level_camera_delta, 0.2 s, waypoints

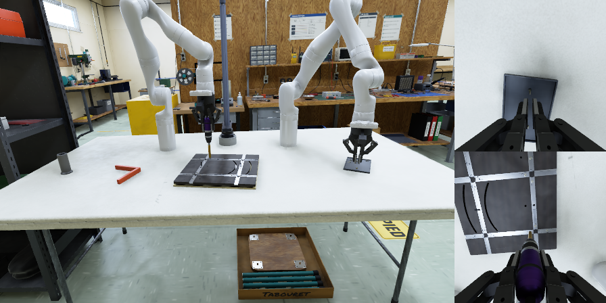R -96 255 1079, 0 100 0, -97 0 24, 31. L 517 383 960, 0 100 0, -92 0 39, 7. Camera 430, -1 33 94, 100 4 0

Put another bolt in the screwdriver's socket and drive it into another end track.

R499500500500500500490 L499499500500500500502
